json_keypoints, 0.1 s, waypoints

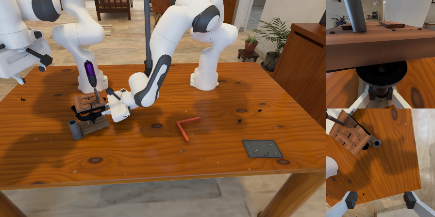R 471 -421 327, -1 0 -100, 94 -35 -1, 80. L 371 -231 64, 26 -94 -20, -96 -27 -1, 16. Camera 1118 3 669, -78 6 -63, 7 100 1
{"right": {"points": [471.5, -421.2, 447.0, 423.7, -403.1, 327.5, 517.4, -438.1, 326.5]}, "left": {"points": [339.6, -117.4, 87.5, 353.9, -235.6, 63.8, 388.7, -225.9, 64.2]}}

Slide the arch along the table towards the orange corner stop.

{"right": {"points": [471.6, -421.2, 447.0, 423.7, -403.1, 327.5, 517.4, -438.1, 326.6]}, "left": {"points": [340.7, -117.4, 88.0, 355.4, -235.2, 64.4, 386.0, -227.1, 64.6]}}
